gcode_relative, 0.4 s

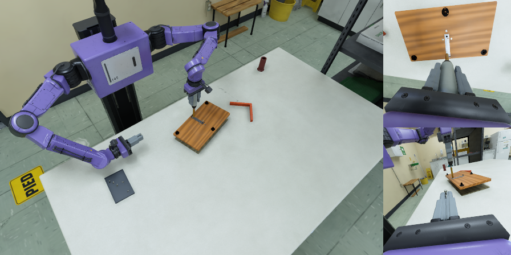R 399 -109 104, 0 100 -3, 100 0 0, 3. L 432 211 185, 0 0 -100, -2 -100 0, 32. Base. Camera 1097 -345 1088, -47 38 -79, 63 78 0

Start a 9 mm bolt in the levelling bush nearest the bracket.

T1 G91 G1 X0.0 Y0.0 Z0.0 A0.0 B0.0 C0.0 S5.4
T2 G91 G1 X0.0 Y0.0 Z-4.9 A0.0 B0.0 C0.0 S0.0
